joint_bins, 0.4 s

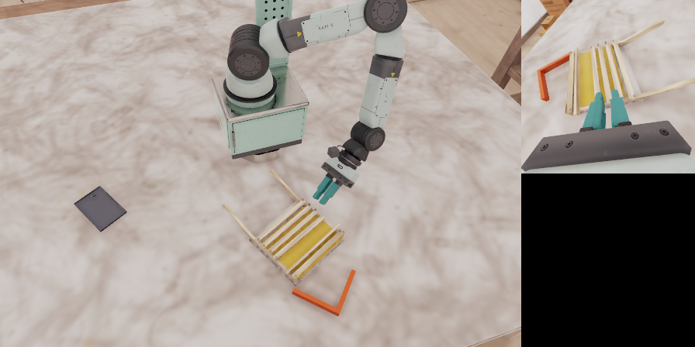R joints -70 62 -29 121 -40 31 -21, 341 81 87, 33 -70 -64, -92 -39 -5, 15. Camera 901 -280 1010, -59 19 -78, 30 95 0

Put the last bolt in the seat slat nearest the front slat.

128 130 109 140 138 96 165 41
